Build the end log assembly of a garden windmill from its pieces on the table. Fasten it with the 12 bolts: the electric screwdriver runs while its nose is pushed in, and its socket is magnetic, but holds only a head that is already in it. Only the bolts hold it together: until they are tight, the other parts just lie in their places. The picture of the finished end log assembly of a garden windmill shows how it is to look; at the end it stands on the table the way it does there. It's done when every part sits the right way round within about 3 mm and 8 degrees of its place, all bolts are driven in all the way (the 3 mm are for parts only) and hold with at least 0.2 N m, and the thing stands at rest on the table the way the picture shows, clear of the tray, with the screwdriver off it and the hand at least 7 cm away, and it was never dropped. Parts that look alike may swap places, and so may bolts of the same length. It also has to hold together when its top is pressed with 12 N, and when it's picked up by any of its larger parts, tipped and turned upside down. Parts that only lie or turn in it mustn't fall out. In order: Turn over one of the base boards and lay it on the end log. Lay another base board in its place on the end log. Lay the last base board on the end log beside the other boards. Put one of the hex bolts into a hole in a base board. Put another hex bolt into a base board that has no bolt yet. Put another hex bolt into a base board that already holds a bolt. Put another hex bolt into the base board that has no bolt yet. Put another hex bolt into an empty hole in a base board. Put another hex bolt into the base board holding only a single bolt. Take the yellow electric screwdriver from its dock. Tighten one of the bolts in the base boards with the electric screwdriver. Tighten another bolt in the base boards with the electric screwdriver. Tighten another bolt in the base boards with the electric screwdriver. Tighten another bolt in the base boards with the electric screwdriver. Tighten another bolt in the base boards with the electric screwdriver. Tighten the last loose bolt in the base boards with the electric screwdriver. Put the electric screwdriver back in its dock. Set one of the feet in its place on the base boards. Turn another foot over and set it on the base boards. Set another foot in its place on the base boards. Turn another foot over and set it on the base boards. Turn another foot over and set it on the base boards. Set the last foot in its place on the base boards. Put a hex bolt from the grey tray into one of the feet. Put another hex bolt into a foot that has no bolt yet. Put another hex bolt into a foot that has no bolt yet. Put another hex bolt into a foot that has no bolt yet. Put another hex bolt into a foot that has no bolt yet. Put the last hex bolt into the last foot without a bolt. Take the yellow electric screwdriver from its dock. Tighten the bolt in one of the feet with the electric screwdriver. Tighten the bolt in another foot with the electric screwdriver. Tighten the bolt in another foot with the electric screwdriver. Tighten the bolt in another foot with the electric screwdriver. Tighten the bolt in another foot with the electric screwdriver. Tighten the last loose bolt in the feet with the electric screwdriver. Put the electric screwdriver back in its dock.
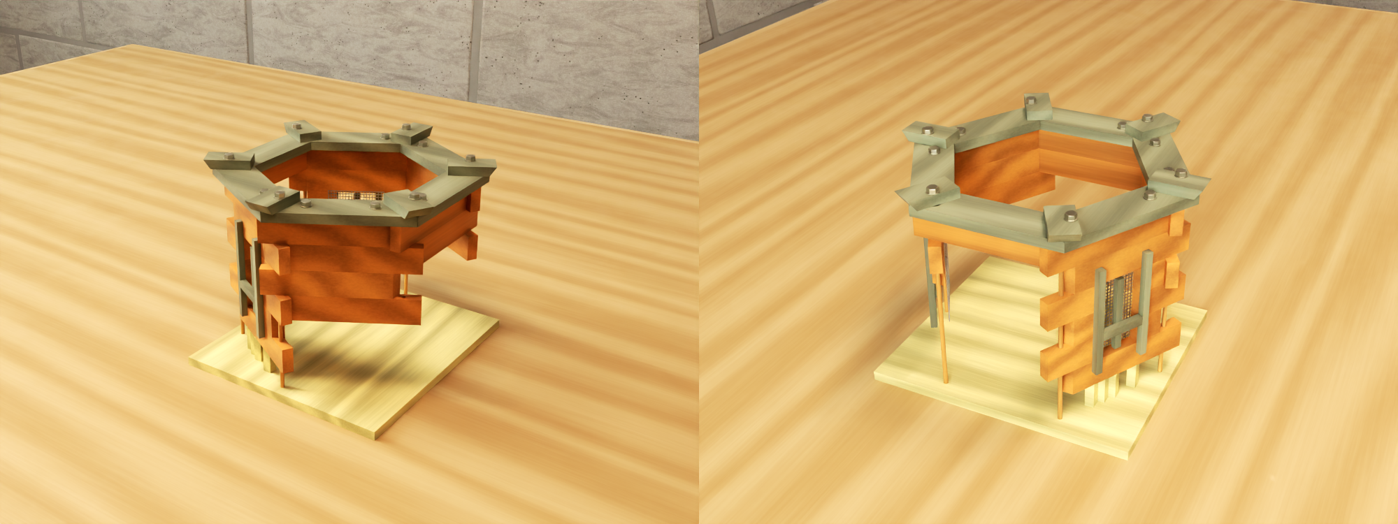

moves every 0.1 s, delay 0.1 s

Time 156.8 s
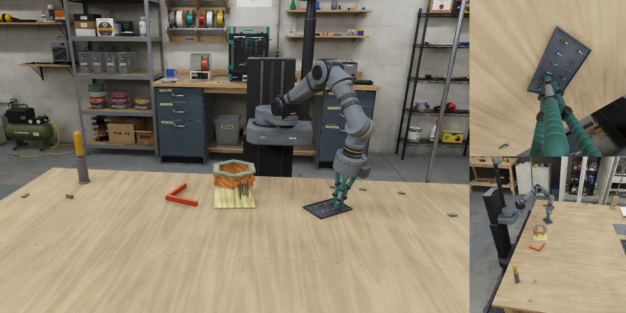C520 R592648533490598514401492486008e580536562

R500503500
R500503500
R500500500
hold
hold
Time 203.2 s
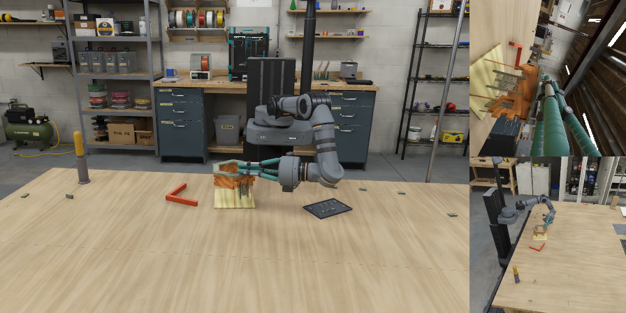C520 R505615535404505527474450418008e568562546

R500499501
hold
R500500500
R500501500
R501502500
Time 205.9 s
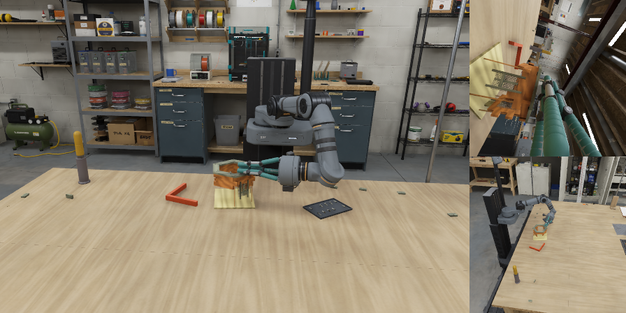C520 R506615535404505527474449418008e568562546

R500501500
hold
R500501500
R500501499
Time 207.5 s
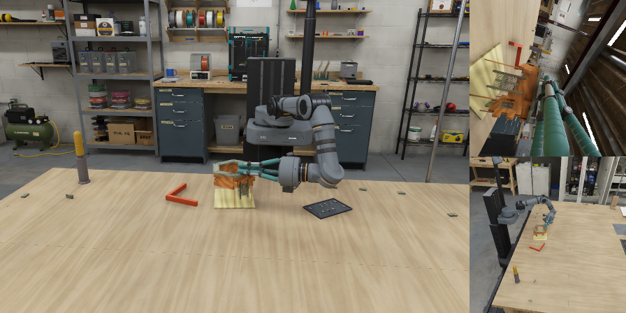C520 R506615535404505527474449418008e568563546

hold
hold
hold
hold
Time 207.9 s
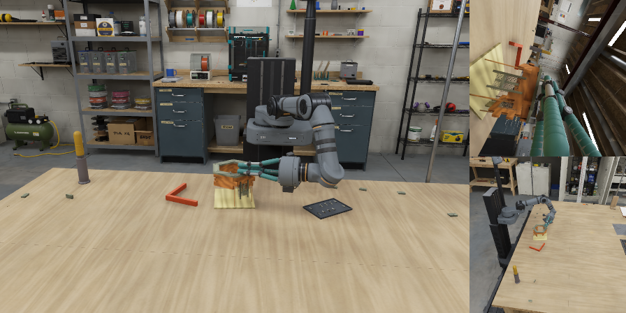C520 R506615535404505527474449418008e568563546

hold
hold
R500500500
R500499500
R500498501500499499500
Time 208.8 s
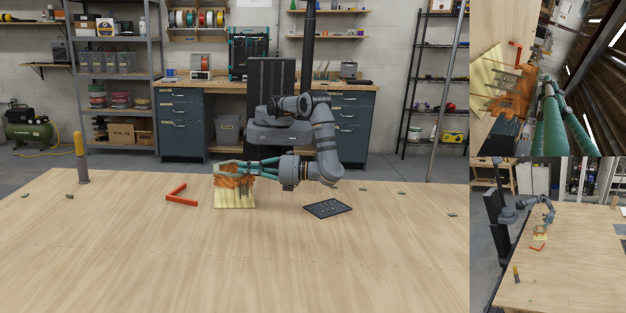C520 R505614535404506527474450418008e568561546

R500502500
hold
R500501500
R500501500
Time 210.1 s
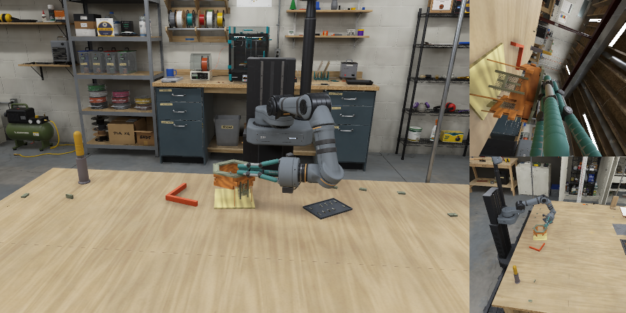C520 R505616535404506527474450418008e568563546

hold
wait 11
R500500500500500500505
R500499500
hold
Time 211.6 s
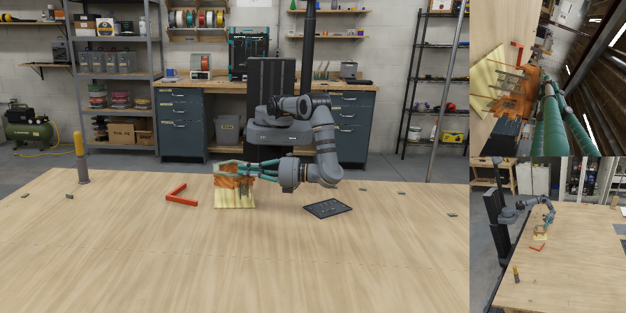C520 R505616535404506527474450418012e568563546

hold
hold
hold
R500498500
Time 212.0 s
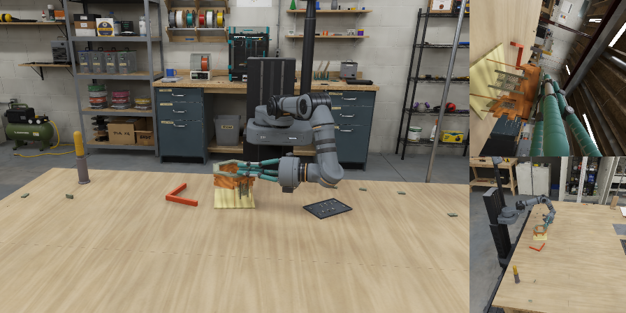C520 R505616535404506527474450418014e568562546

R501496500
R502495499
R503494499500500499500
R504491499499500497500
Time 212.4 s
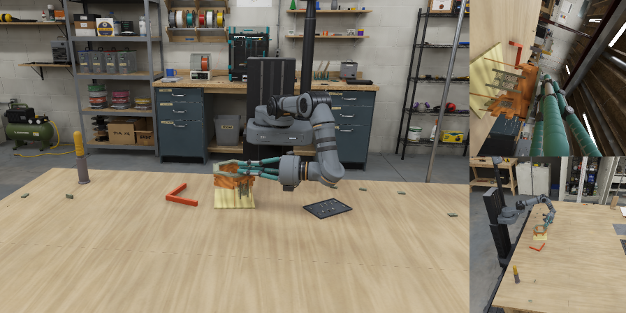C520 R506614535404506527474450418014e568561546

R504488499498500493500
R503485499497500489500
R501483500496501486500
R501482501495501484503
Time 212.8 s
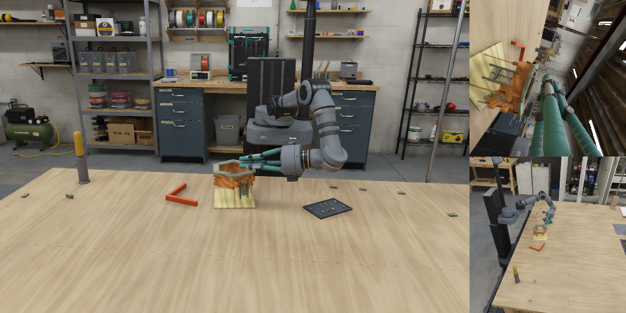C520 R507609534405519526468450419014e568551549

R511488500494501484503
R525495500492503486497
R537501499489506487500
R543504498487508486500
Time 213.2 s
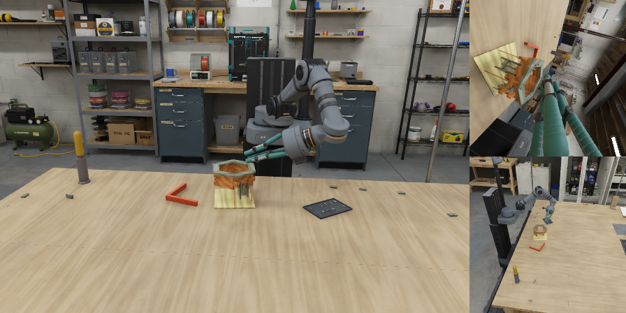C520 R515604534413543526454450426012e565536557

R543508499487509484500
R542513501487509484500
R540521501488510484500
R539527501488510483500
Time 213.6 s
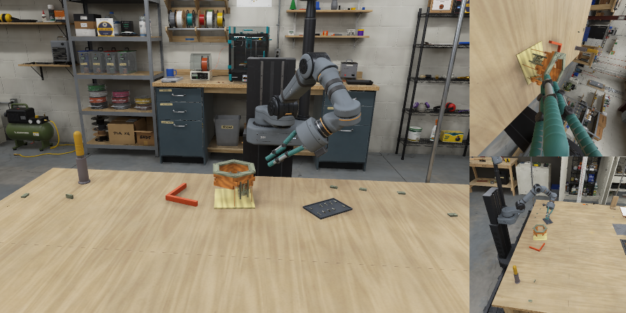C520 R533609534429566525434450444013e568531562

R537530500489511483500
R537531500490512483500
R536531500490512482500
R535531501490512482500
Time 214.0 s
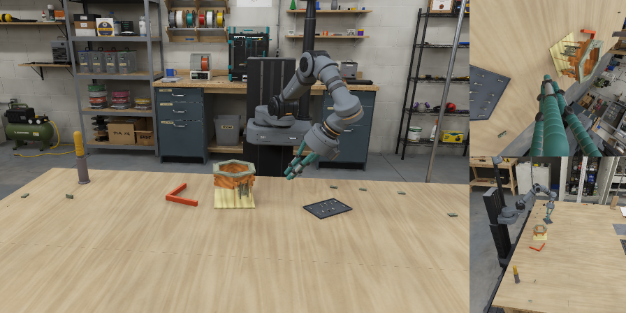C520 R550622534451584523416461463013e569529564

R535531501491513482500
R536531501492513483500
R532528500494512484500
R527524501495510486500
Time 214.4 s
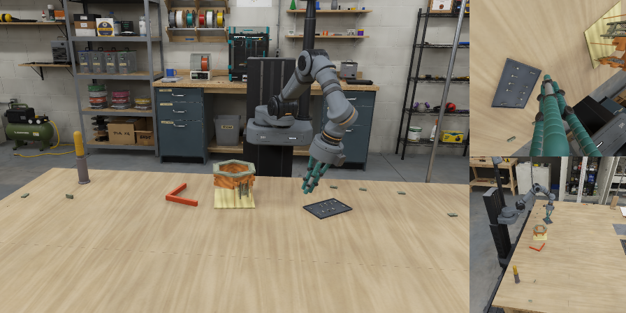C520 R566635534477596518403479484013e567528565

R517519500496507490500
R509515500498504494500
R504510500
hold
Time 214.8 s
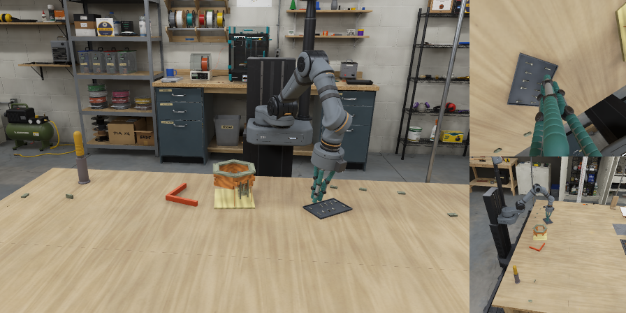C520 R573642534490598515401491494013e566529563

hold
hold
hold
hold
hold
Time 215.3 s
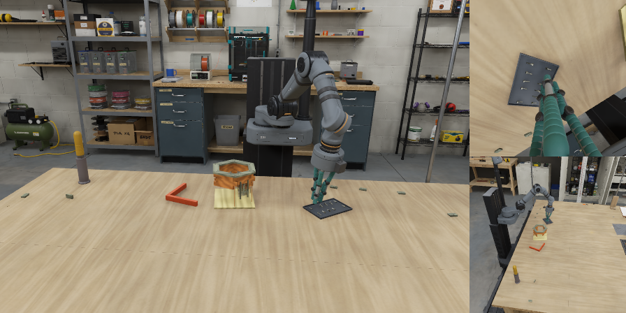C520 R573643534490598515401491494013e566530563

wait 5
R502501503
R505503505500499499500
R508504506500498499500
R508504506500497500500
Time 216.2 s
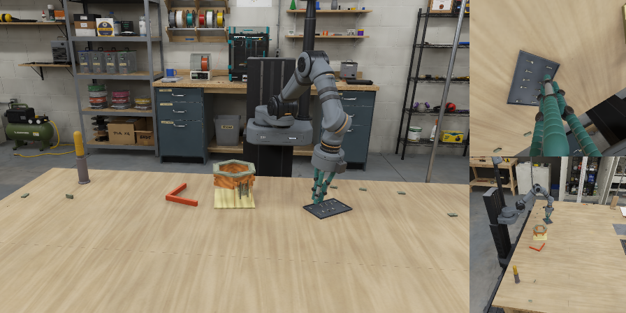C520 R574644535491598515401492493013e567529563

R506505505
R504505504500499500500
R502504501500499500500
R501503500
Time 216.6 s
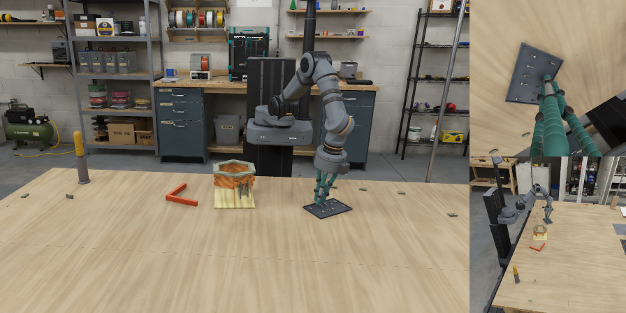C520 R576646537490598515401492490013e569530564

hold
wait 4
R500501500
R500502500
R500503500
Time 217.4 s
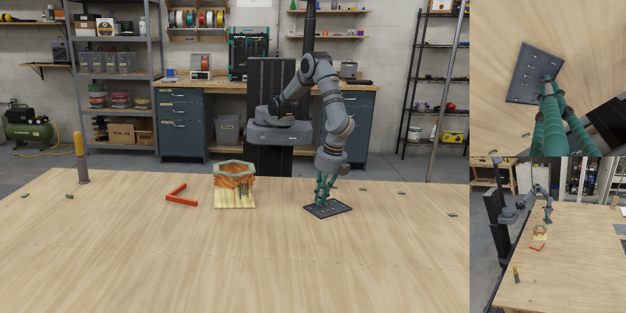C520 R577646537490598515401491490013e570530563

R500503500
R500502500
R500502499
R500502500
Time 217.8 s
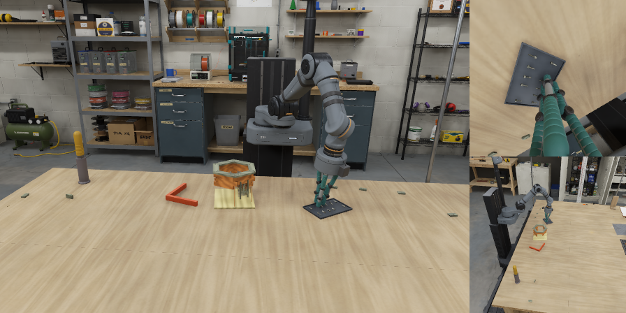C520 R577648537490598515401491490013e570531563

R500502500
hold
R500500500
hold
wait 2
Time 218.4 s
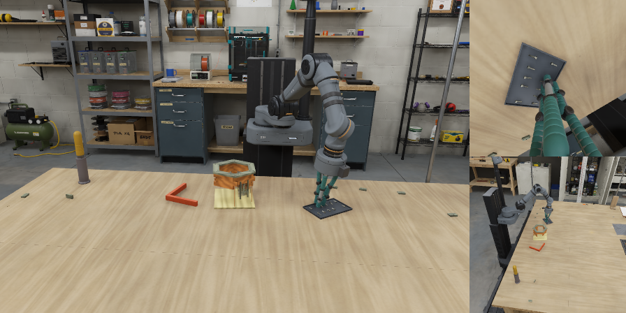C520 R577648537490598515401491490013e570531562

hold
hold
R500500500500500500496
hold
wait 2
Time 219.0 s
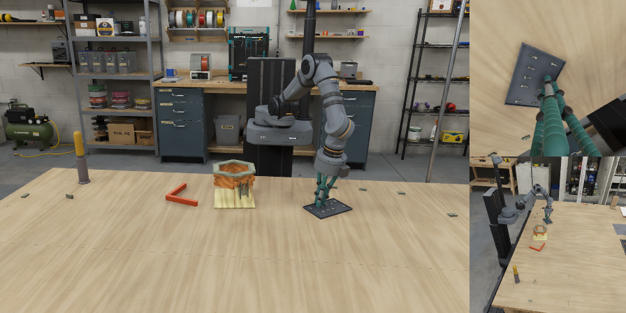C520 R577648537490598515401491490009e570531562

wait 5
R500500500500500500495
R500499500500500500495
R500497500500500500495
R500495500
R498494501499501499500
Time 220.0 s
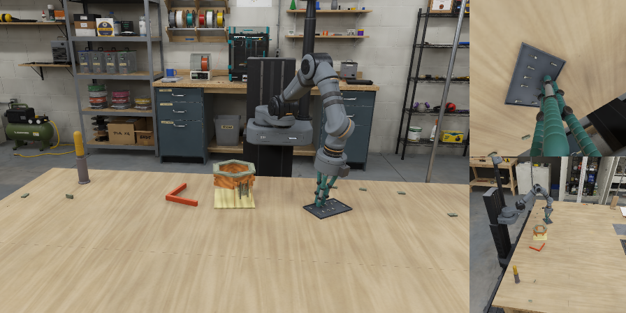C520 R577648537490598515401491490008e570531563

R490488504497508497500
R481481507495517494500
R475477509495523490500
R473477510495527488500
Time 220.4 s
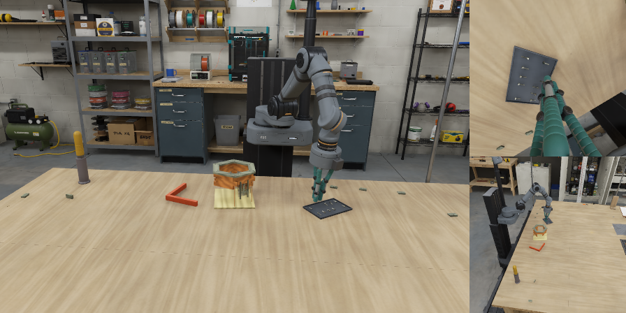C520 R573642538496599510400496503008e564524567

R473477509496528486500
R473477508497528486500
R473476508499527485500
R473475507500527484500
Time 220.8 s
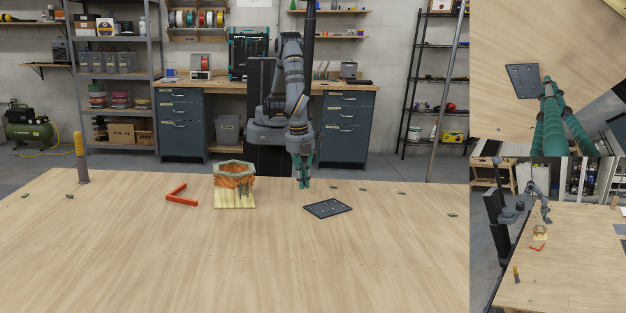C520 R561632542518598500411516542008e545514580

R473474506502527484500
R473474506503526483500
R473474507504525482500
R472473507506525481500
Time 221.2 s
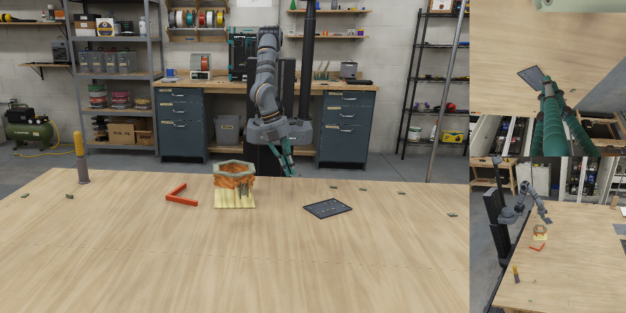C520 R549621545538592489441534574008e529509592

R469475507507524481500
R467478506508523480500
R464483506509522479500
R461487506510521478500
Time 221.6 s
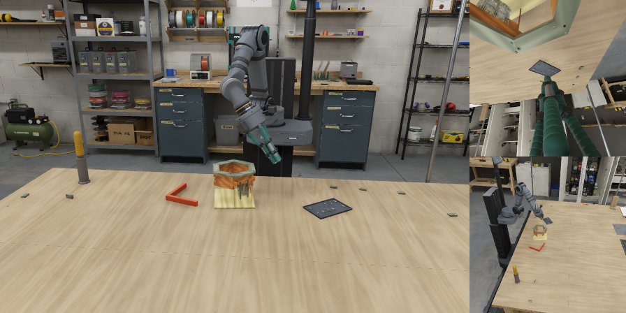C520 R535610549557579478483537591008e515508599

R459490506511519478500
R459491506512518477500
R459492506513517477500
R459493506514516477500
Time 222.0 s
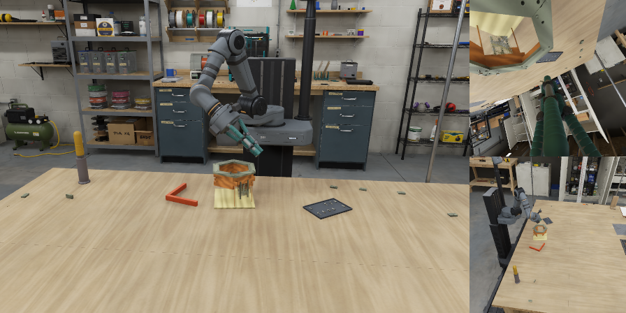C520 R518605551572562469522522595008e492513599

R459493506515515476500
R459493506515514476500
R458494505515512476500
R459495505515510477500
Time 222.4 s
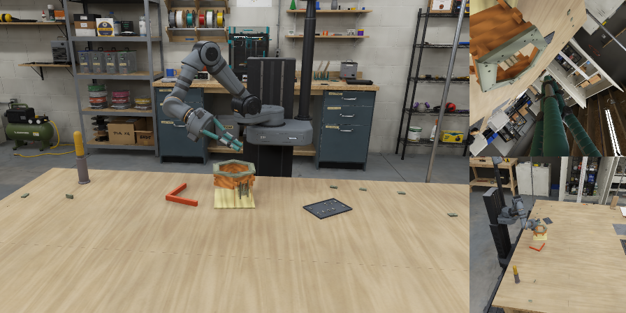C520 R500601554583541462545489588008e469524601

R464496504513507479500
R471497502511506482500
R479498502508504487500
R486498502506502492500
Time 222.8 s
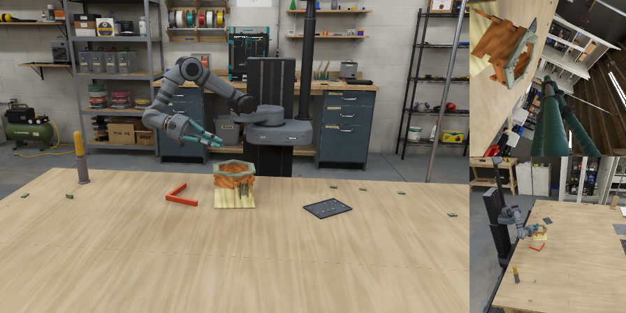C520 R484599556588521458547458578008e453539604

R493499501503501496500
hold
R500500500
R500500500500500500500
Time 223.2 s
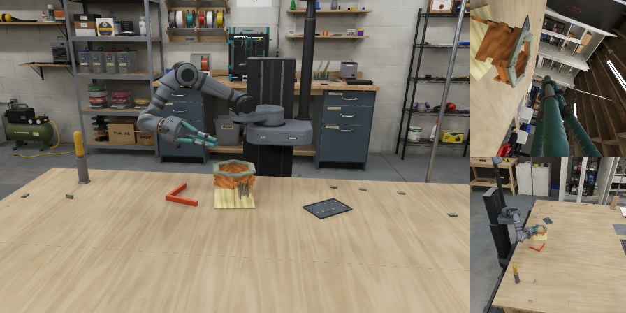C520 R480599557589516457545450574008e449543605

hold
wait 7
R501504500499500498500
R501509500498500496500
R500512500498501495500
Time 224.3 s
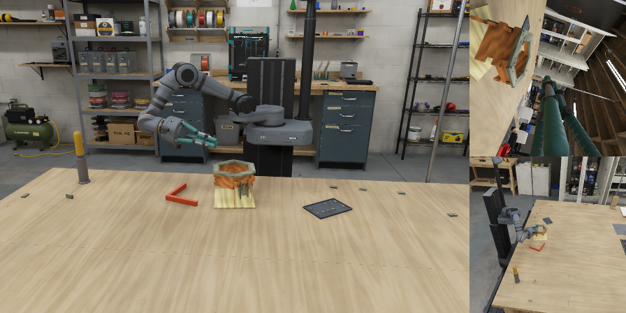C520 R480599557589515457544450574008e449544604

R500512500498501495500
R500512500498500495500
R500512500498500496500
R499513500498500496500
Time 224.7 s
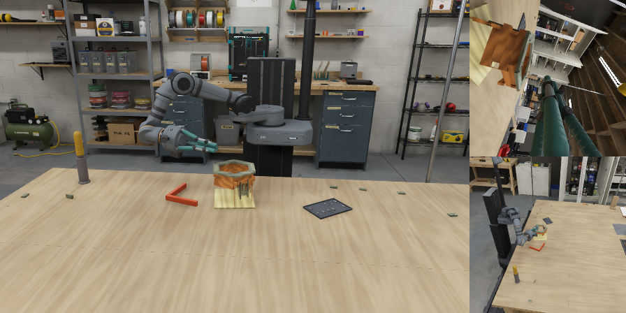C520 R480604557590506457540449576008e445552603

R499513500498500495500
R500513500498500496500
R500512499
R500509499
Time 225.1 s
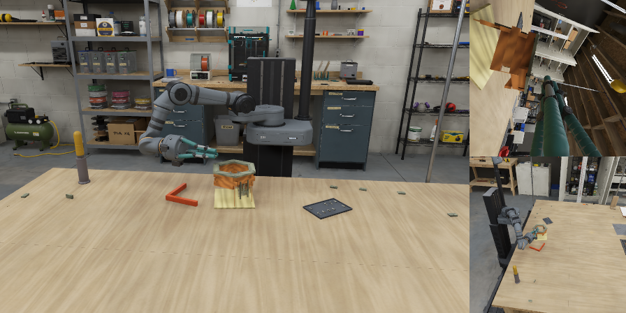C520 R480610557590499457537449578008e442562602

R500508500
R500506500
R500505500
hold
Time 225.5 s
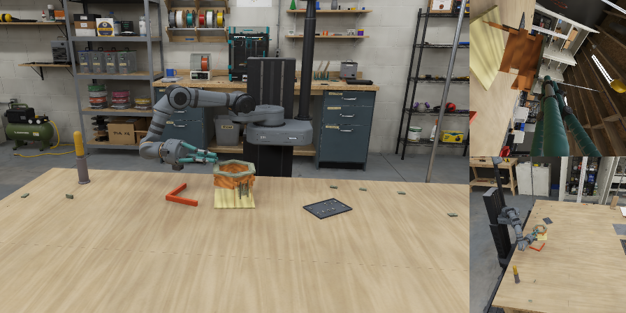C520 R480614557590498456537450578008e442565602

hold
hold
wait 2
R500501500
hold
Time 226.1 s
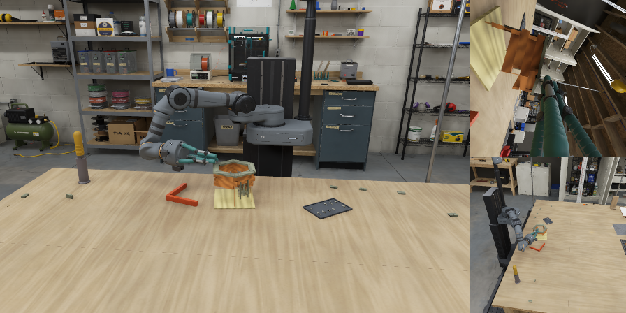C520 R480614557590499456537449578008e442565602

R500502500
hold
R500501500
R499501500
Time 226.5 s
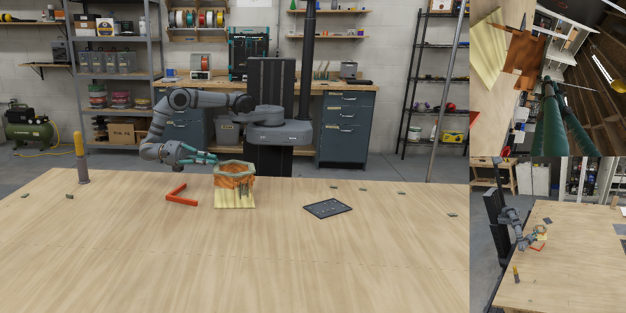C520 R480615557590499457537449578008e441566602

R499502500
hold
R500501500
hold
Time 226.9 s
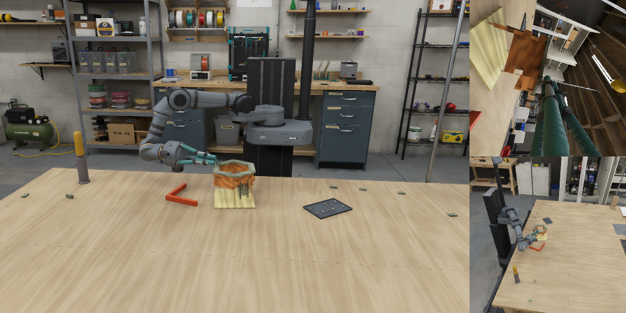C520 R480615557590499457537449578008e441567602

R500502500
R500502501500500500500
hold
R501503500
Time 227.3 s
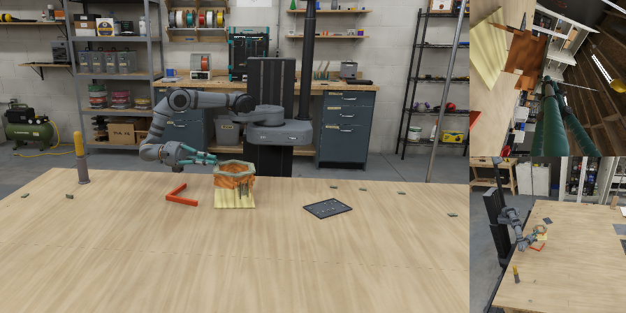C520 R479615557590498456537450578008e441567602

hold
R501504500
hold
R500500499500500500500
